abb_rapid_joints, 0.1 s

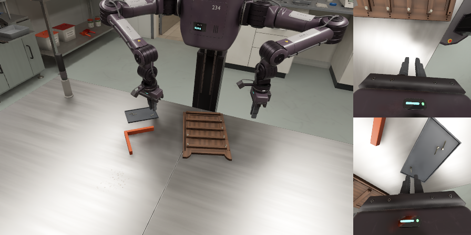R joints 89 38 -110 100 -72 5 -12, 417 -157 805, -17 3 -98, -28 -96 2, 10. L joints 95 73 -108 123 -78 -6 -116, 366 300 862, 0 0 -100, -97 -26 0, 16. Torso joints 701. Base. Camera 1314 248 1490, -76 -24 -60, -33 94 4
T_ROB_R: MoveAbsJ [88.7,37.6,-110.3,100.1,-71.6,4.7,-11.6], vmax, fine, tool0;
T_ROB_R: g_MoveTo 10.1;
T_ROB_L: MoveAbsJ [94.9,73.3,-107.6,123.5,-78.4,-6.3,-115.6], vmax, fine, tool0;
T_ROB_L: g_MoveTo 16.1;
Set_torso [701.3];
Set_base [0.0,0.0,0.0];

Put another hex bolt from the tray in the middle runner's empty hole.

T_ROB_R: MoveAbsJ [88.3,37.1,-110.5,98.9,-71.3,4.8,-12.3], vmax, fine, tool0;
